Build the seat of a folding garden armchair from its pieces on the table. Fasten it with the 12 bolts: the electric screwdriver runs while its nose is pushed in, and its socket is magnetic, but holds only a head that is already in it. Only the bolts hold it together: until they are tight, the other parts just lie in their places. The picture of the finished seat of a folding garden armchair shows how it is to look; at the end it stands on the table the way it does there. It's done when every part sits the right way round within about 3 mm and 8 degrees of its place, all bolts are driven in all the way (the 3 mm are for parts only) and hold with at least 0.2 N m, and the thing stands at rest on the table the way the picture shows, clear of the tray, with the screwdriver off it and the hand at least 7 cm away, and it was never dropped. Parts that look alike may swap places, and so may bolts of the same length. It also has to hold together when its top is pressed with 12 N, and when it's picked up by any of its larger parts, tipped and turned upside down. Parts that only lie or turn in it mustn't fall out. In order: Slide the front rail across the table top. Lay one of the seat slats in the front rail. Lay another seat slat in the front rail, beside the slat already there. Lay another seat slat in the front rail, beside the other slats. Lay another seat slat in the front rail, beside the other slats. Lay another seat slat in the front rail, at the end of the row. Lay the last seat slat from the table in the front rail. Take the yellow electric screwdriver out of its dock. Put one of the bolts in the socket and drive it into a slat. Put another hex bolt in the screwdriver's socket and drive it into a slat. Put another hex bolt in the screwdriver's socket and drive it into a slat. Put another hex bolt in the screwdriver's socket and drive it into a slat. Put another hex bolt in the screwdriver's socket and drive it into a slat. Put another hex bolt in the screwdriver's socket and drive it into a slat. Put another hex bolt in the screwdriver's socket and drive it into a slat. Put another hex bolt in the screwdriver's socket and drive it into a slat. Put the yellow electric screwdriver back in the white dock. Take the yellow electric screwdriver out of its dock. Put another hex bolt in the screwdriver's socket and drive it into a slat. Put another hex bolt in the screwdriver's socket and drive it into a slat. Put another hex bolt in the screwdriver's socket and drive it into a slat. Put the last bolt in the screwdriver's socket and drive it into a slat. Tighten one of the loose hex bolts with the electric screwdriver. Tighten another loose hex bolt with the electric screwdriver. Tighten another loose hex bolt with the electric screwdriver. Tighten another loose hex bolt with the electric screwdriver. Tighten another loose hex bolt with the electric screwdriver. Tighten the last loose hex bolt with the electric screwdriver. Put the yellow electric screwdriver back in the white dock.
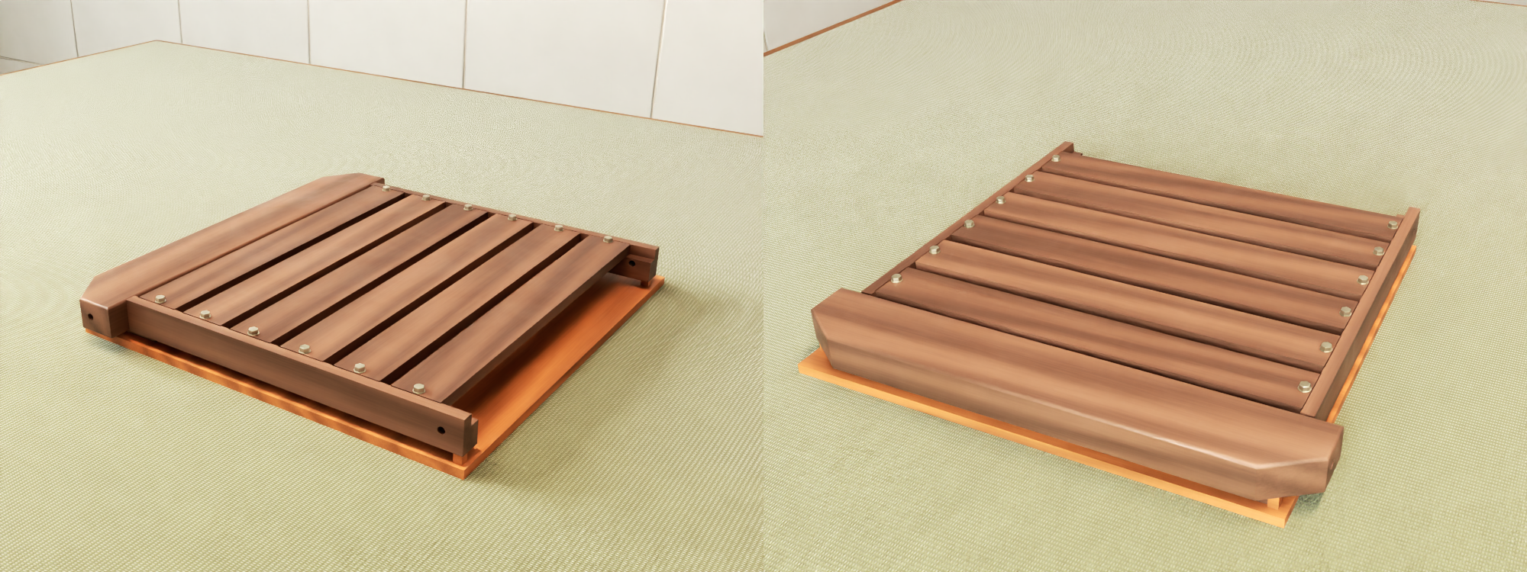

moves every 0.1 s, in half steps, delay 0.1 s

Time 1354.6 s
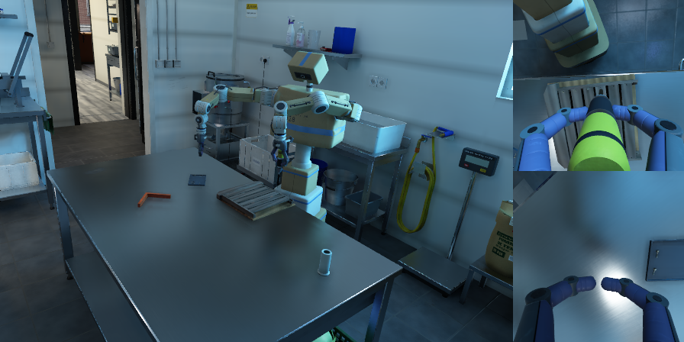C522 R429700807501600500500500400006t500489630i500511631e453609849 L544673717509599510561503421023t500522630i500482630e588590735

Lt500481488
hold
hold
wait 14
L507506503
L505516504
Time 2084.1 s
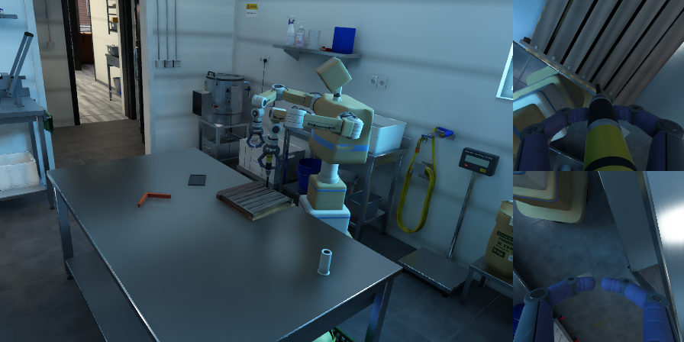C522 R512691837499600500403499477006t500488630i500511630e545605875 L531686731497600501402497522023t500523630i500482628e555602685

L503496498501500502500
L503496498e502486503
L503496498500496500500
L502496499500494500500i500528482e500486507
L503494501500502500500
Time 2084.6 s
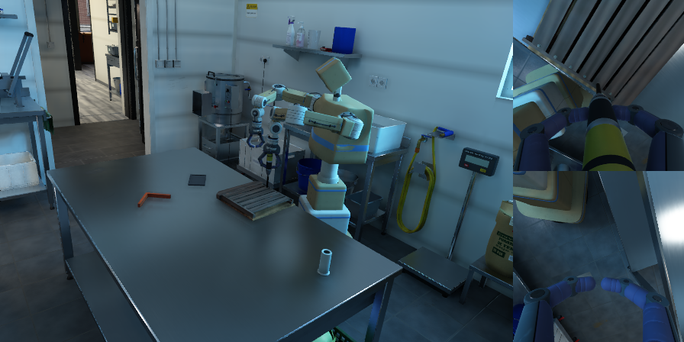C522 R512691837499600500403499477006t500488630i500511630e545605876 L531685731497600501402497518023t500522630i500482629e556598685

L503492501501506502500i500528481e503484505
L504490502501502502500
L504486502e503484508
L503484505501498502500
L506488506i500529480
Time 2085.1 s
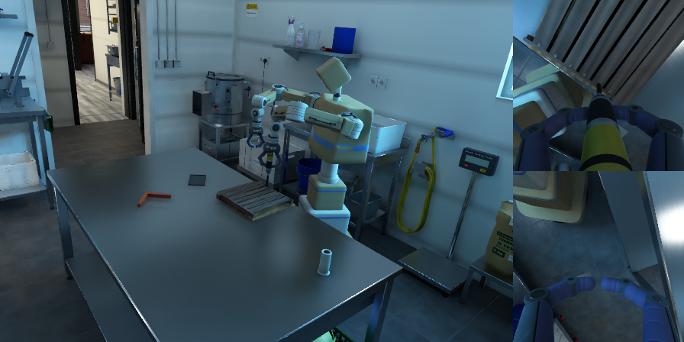C522 R512691837499600500403499477006t500488630i500511630e545605876 L531683732497600502402496519023t500522630i500482629e556594686

L504494502
hold
Li500529479
L503496498
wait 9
Lt500480488
hold
hold
Li500529478
hold
hold
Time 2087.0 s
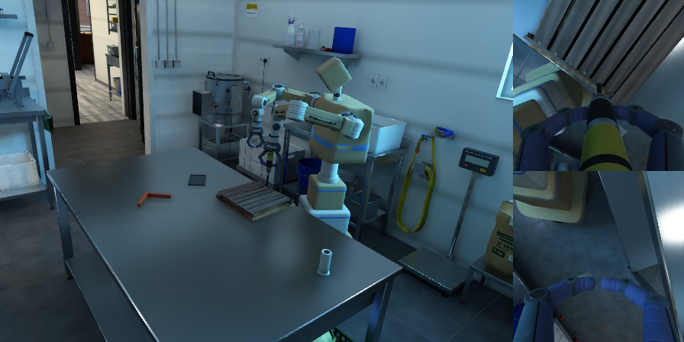C522 R512692837499600500403499477006t500488630i500511630e545605876 L532683733496600502402496519023t500522630i500482629e556593687

hold
hold
hold
hold
hold
hold
Lt500481489
hold
hold
hold
hold
hold
hold
hold
hold
hold
Li500529477
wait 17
Li500529476
hold
hold
hold
Lt500481490
hold
hold
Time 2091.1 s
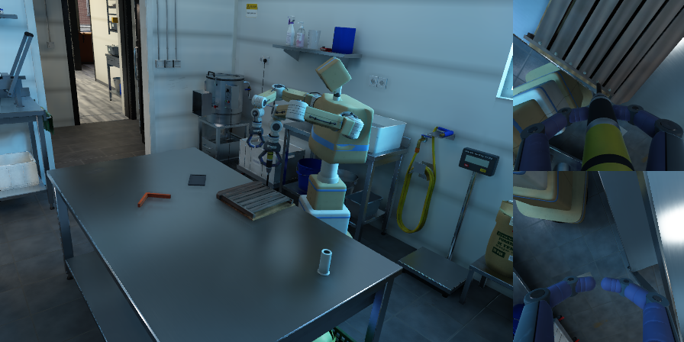C522 R512692837499600500403499477006t500488630i500511630e545605876 L532683733496600502402496519023t500522630i500482629e556593687

hold
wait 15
L496492505500502500500
L483486513499506498500
L473482522499508498500
L477484519499508498500
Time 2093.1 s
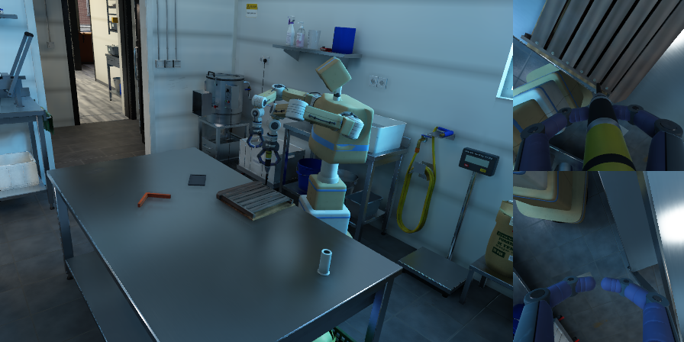C522 R512691837499600500403499477006t500488630i500511630e545605876 L529681735497600501402497522023t500523631i500483629e556593689

L485488514500506500500
L494490506
L497492502
L498492501
L499494503
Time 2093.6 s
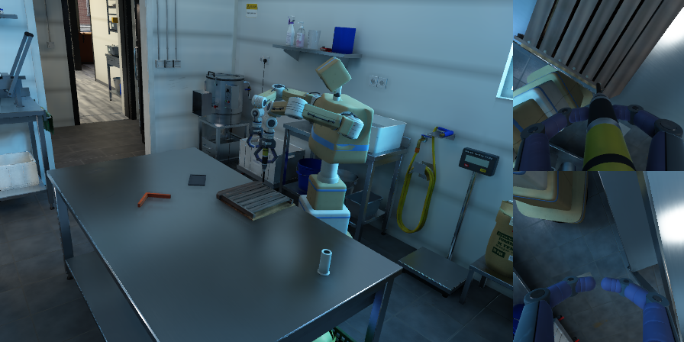C522 R512691837499600500403499477006t500488630i500511630e545605876 L525680738498600501403498525023t500523631i500483629e556592695

L499494503
L501494502i500529476
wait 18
Li500529475
hold
hold
hold
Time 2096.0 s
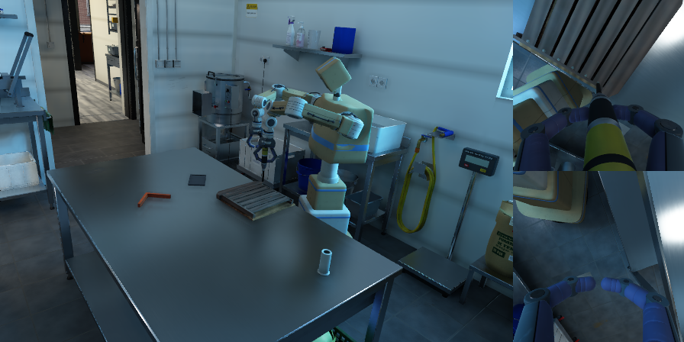C522 R512692837499600500403499477006t500488630i500511630e545605876 L525679739498600501403497525023t500523631i500483629e556591696

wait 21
L502498499
L502504499
L502508499
L502508499
L502508499
L503508498
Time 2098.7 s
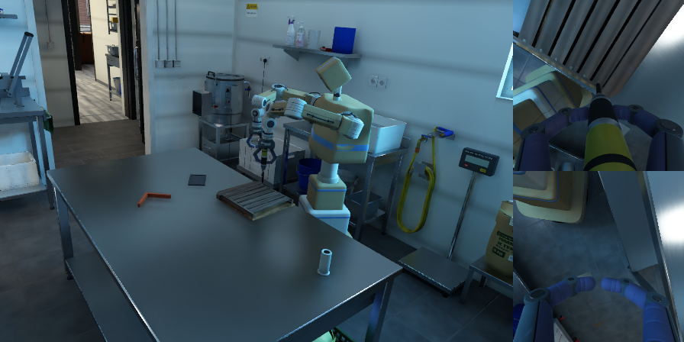C522 R512692837499600500403499477006t500488630i500511630e545605876 L524681739498600501403497525023t500523631i500483629e556593696

L503506498
L503502498
L503502498
hold
hold
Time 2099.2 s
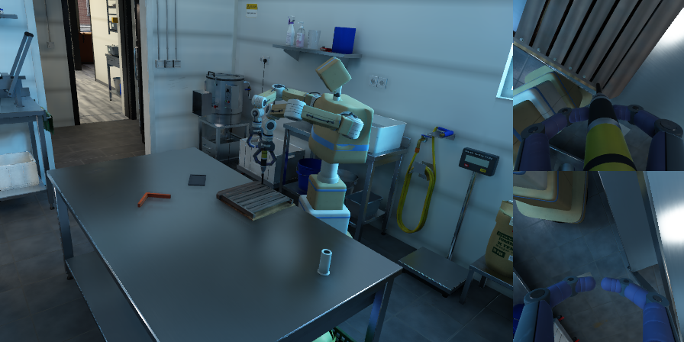C522 R512692837499600500403499477006t500488630i500511630e545605876 L524683739498600501403497525023t500523631i500483629e555594696

L503496498
hold
L505496497
L506496498
Lt500481490
L503496501
L500496500
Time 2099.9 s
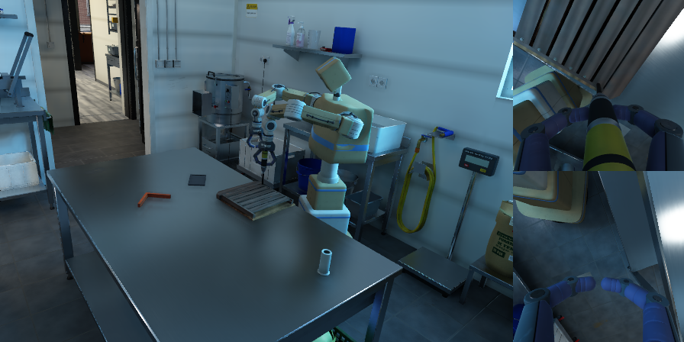C522 R512692837499600500403499477006t500488630i500511630e545605876 L525684739497600501403497525023t500523631i500483629e555594696

L501496497
hold
L504496495
hold
L504496500
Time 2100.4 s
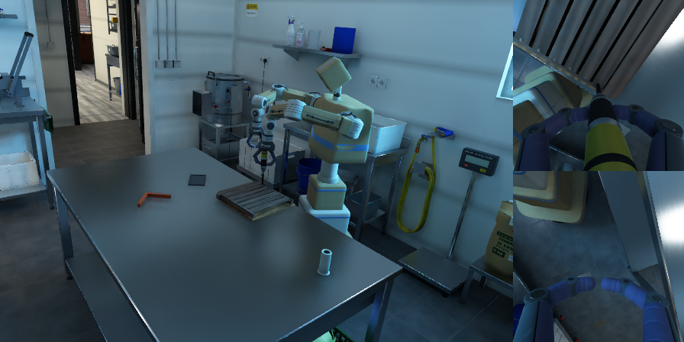C522 R512692837499600500403499477006t500488630i500511630e545605876 L525684739498600501403497525023t500523631i500483629e555594696

L503496501
hold
hold
hold
hold
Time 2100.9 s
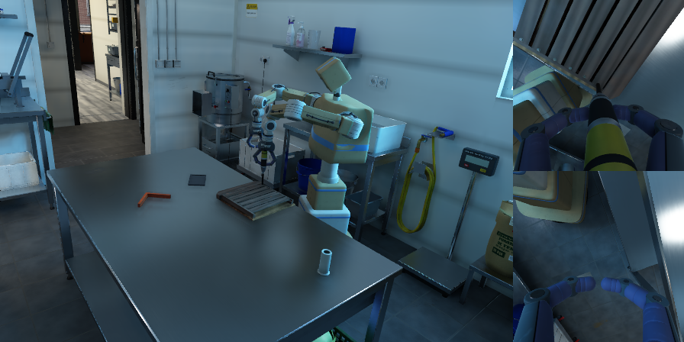C522 R512692837499600500403499477006t500488630i500511630e545605876 L525684739498600501403497525023t500523631i500483629e555594696

L503496498
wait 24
Li500529475
hold
hold
hold
hold
hold
hold
hold
hold
hold
hold
hold
hold
hold
hold
hold
hold
L503500498
L503508498
L503512498t500481491
L503518498
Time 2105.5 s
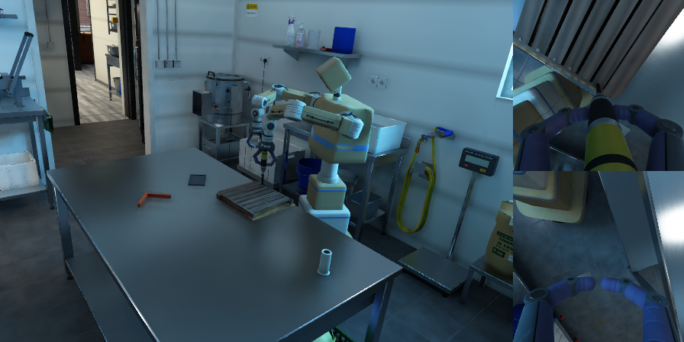C522 R512691837499600500403499477006t500488630i500511630e545605876 L525684739497600501403497525023t500523631i500483629e555595696

L503516498
L503516498
Li500528477
L504516495t500479488i500527484
hold
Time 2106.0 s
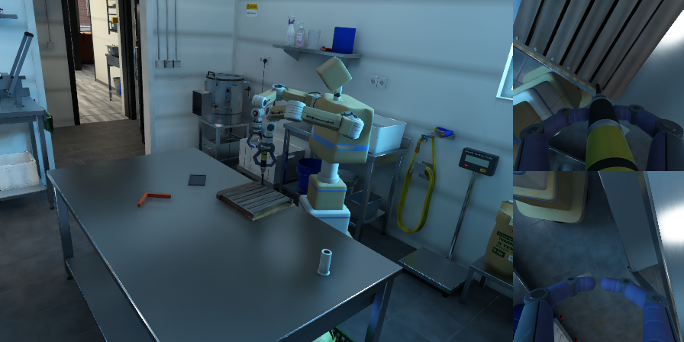C522 R512691837499600500403499477006t500488630i500511630e545605875 L524686739497600501403497524024t500523630i500483627e555596696

L505516497
hold
hold
hold
L505516497
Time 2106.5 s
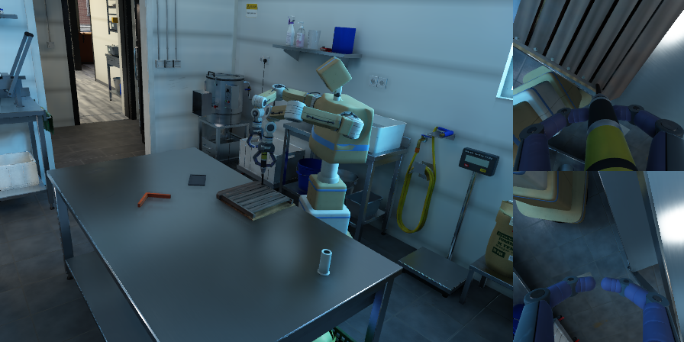C522 R512692837499600500403499477006t500488630i500511630e545605875 L524686739497600501403497524024t500523630i500482627e555596696

hold
hold
hold
L505516497
hold
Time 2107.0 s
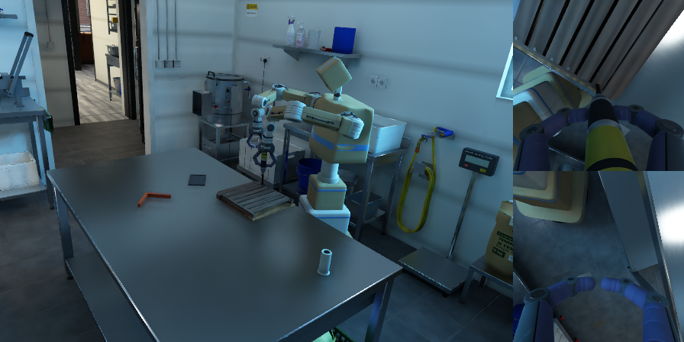C522 R512692837499600500403499477006t500488630i500511630e545605875 L524686739497600501403497524024t500523630i500482627e555596696

hold
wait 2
L505518497
hold
L505516497
hold
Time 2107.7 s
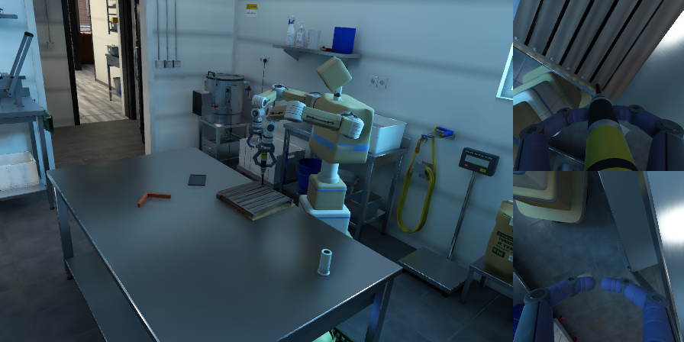C522 R512692837499600500403499477006t500488630i500511630e545605875 L524686739497600501403497524024t500523630i500482627e555596696

hold
hold
hold
Le492550495
hold
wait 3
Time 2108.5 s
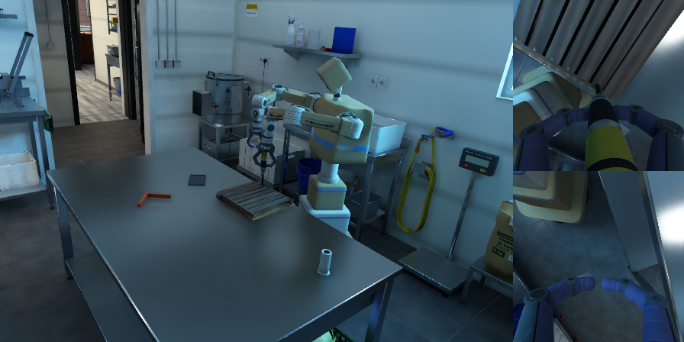C522 R512691837499600500403499477006t500488630i500511630e545606875 L524686739497600502403497525024t500523630i500482627e554601695

hold
hold
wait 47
L505512497500498500500
L505506497500494500500e500500500
L505500497501490502500
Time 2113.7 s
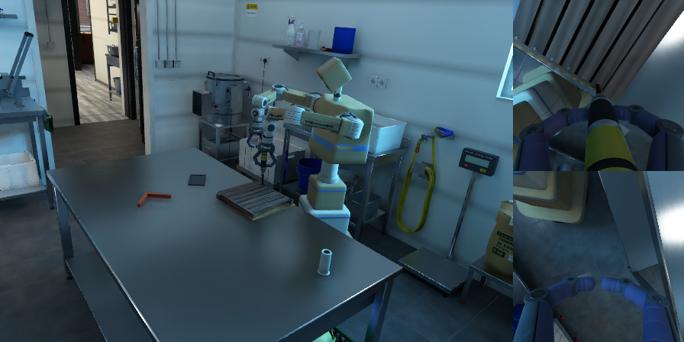C522 R512692837499600500403499477006t500488630i500511630e545605875 L524686739497600502403497524024t500523630i500482627e554601695

L505492497501490502500e503488501
L503490498i500528483
L503494498500502500500e502486506
L503496498500502500500i500528482
L503494498501494502500t500480487e500488504
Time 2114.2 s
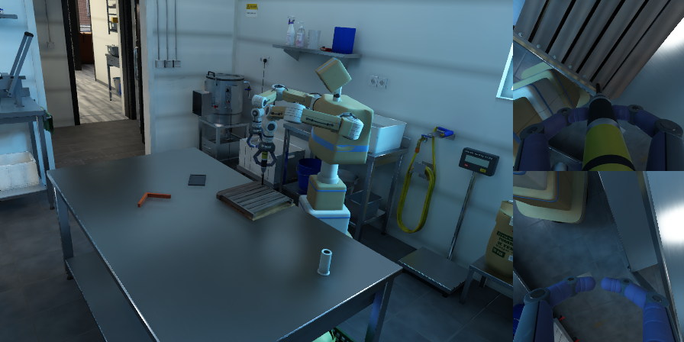C522 R512691837499600500403499477006t500488630i500511630e545606876 L525685739497600502402496519023t500522630i500482629e555598695

L503494498i500529481
L501492497501502502500i500529480
L503490498500508500500
L503486501498502501500
L505486504499496503500
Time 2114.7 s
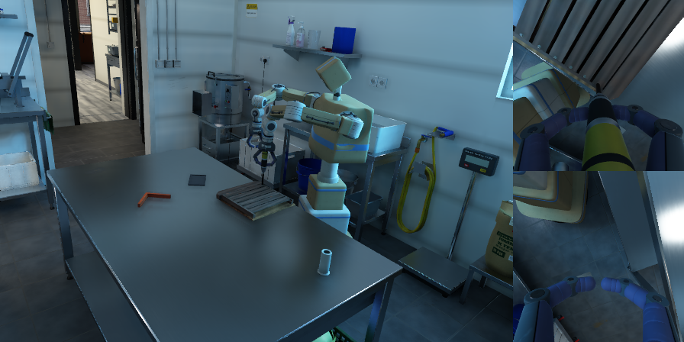C522 R512692837499600500403499477006t500488630i500511630e545605876 L525684738497600502402496520023t500522630i500482629e555596695

L506488506e504488510
L505490504i500529479
L504492502
hold
hold
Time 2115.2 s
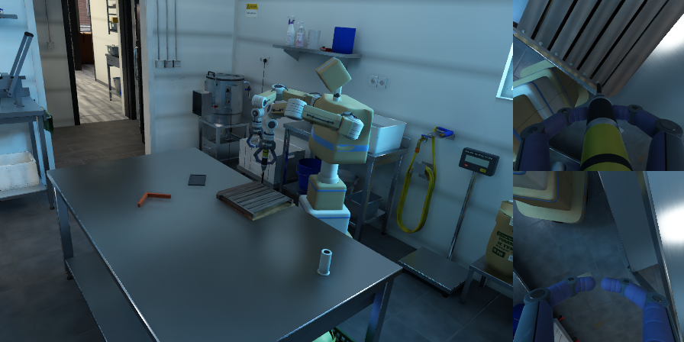C522 R512691837499600500403499477006t500488630i500511630e545605876 L525682740496600502402495518023t500522630i500482630e555593696

hold
hold
hold
Lt500480488
hold
hold
hold
hold
hold
hold
Li500529478
hold
hold
hold
hold
hold
hold
hold
hold
hold
Lt500481488
hold
hold
hold
hold
hold
Li500529477
hold
hold
hold
Lt500481489
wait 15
Li500529476
hold
hold
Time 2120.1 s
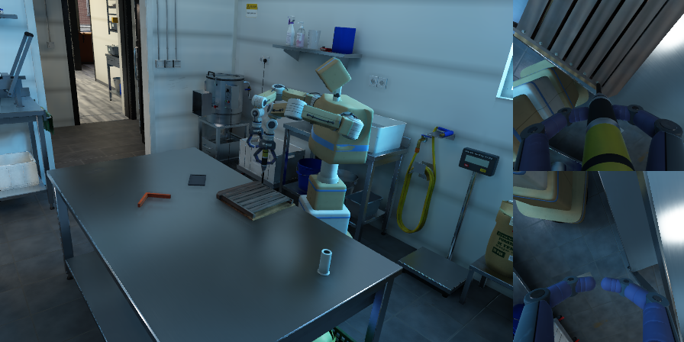C522 R512692837499600500403499477006t500488630i500511630e545605876 L525682740496600502402495518023t500522631i500482629e555593696

hold
hold
hold
hold
hold
hold
hold
hold
hold
hold
hold
hold
hold
hold
Lt500481490
hold
hold
hold
hold
hold
hold
hold
Li500529476
hold
hold
hold
hold
hold
hold
hold
hold
hold
hold
hold
hold
hold
hold
Li500529475
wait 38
L503492498500504500500
L503478498500512500500t500481490
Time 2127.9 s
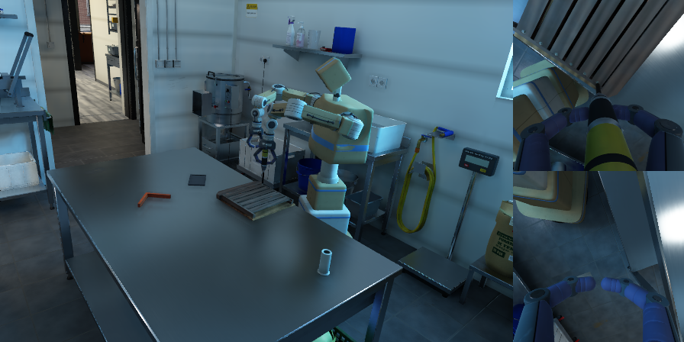C522 R512692837499600500403499477006t500488630i500511630e545605876 L525682740496600502402495518023t500523631i500483629e555593696

L502462499500522500500i500529474
L502450499502530499500
L503448498500530500500
L503456498500526500500
L503468498500518500500
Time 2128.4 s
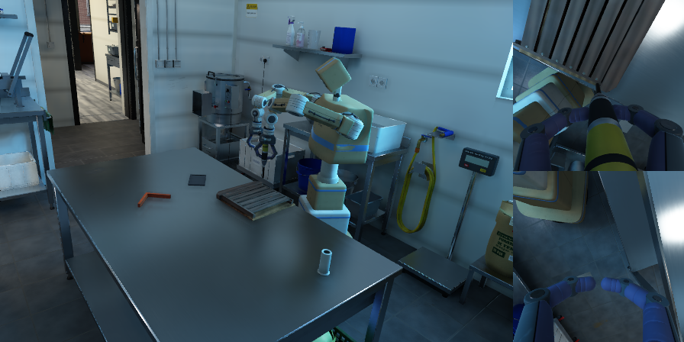C522 R512692837499600500403499477006t500488630i500511630e545605876 L525675740496600503406496534023t500523631i500483629e557587695

L503482498500508500500
hold
L503496498
hold
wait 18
B499501500
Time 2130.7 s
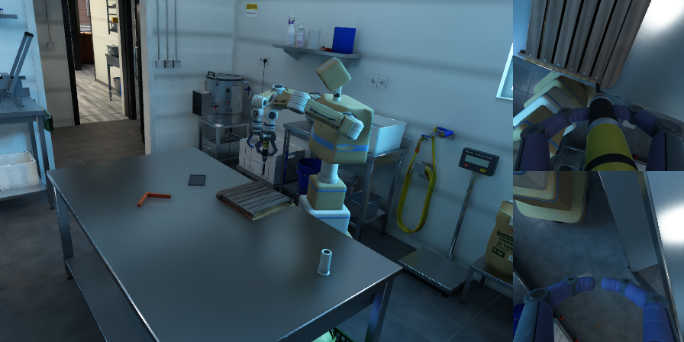C522 R512692837499600500403499477006t500488630i500511630e545605876 L525670740497600503410496544023t500523631i500483629e558585695

B497505500
B494510500
B490516500
B486521500
B483526501
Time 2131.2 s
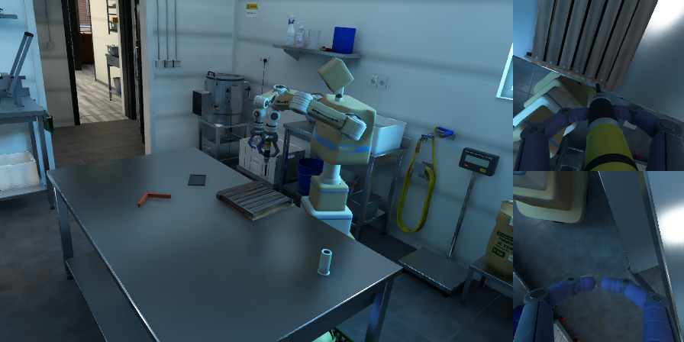C522 R515692833499600500403499477006t500488630i500511630e548605872 L529670736497600503410496544023t500523631i500483629e561585692

B481530501
B478536501
B475539501
B472544500
B470547500
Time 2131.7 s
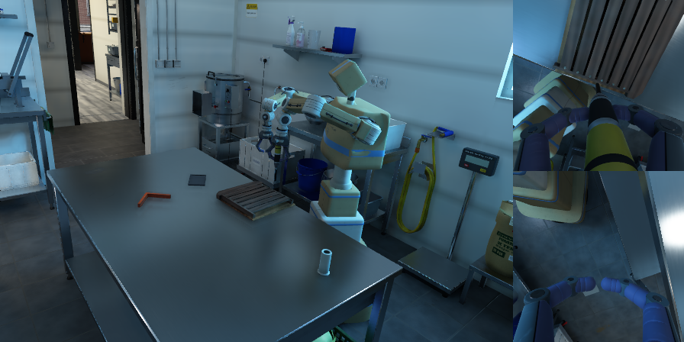C522 R529692816499600500403499477006t500488630i500511630e560605857 L543670719497600503410496544023t500523631i500483629e575585676

Lt500481491 B468551501
B466553501
B464557501
B462560501
B462560501
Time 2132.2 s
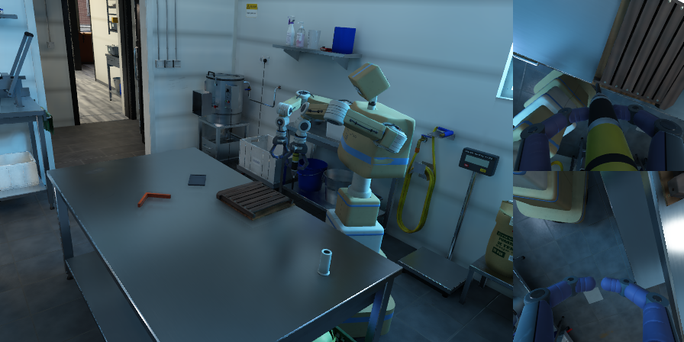C522 R551692791499600500403499476006t500488630i500511630e581605832 L564670694497600503410496544023t500523631i500483629e596585652

B461562501
B460563501
B460563501
B460564501
B461562501
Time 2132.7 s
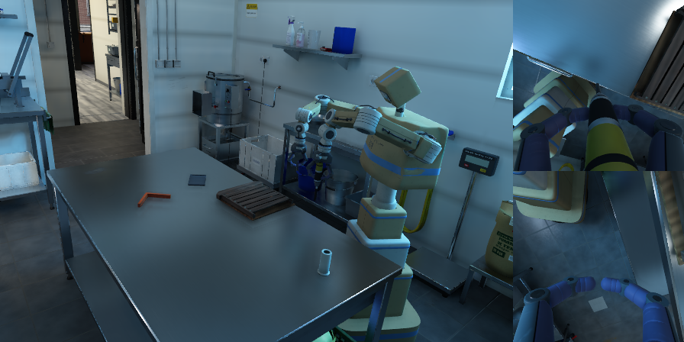C522 R575691761499600500403499476006t500488630i500511630e606605803 L590670664497600503410496543023t500523631i500483629e621585623

B460562501
B461561501
B463559501
B464556501
B466554501
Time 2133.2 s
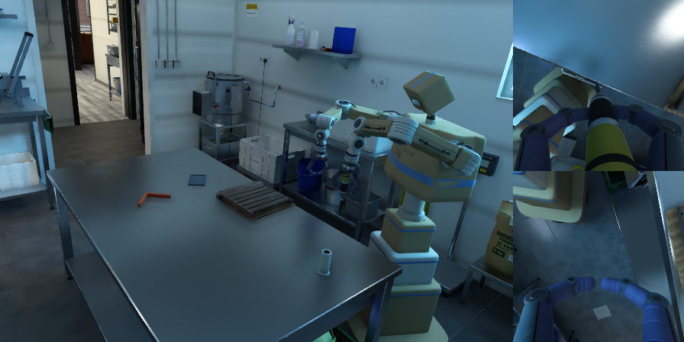C522 R600691733499600500403499476006t500488630i500511630e630605774 L614670636496600503410496543023t500523631i500483629e646585594

B468551501
B471546501
B473542501
B476538501
B478534501
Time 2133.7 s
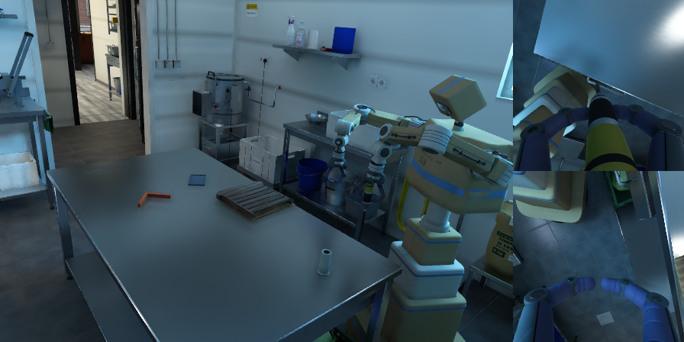C522 R617691712499600500403499475006t500488630i500511630e649605751 L632670615496600503410496543023t500523631i500483629e666585571

B481529500
B485525500
B488520500
B491514500
B494508500
